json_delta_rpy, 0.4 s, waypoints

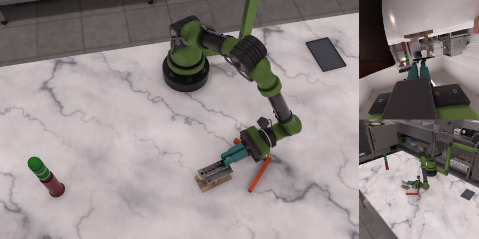R 395 41 79, 25 -96 -16, 97 25 0, 10. Camera 816 -187 1096, -49 10 -86, 20 98 0

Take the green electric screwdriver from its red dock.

{"arm": {"position": {"x": -0.4, "y": 0.6, "z": 3.0}, "rotation": {"roll": 0.1, "pitch": 0.0, "yaw": 0.0}}}
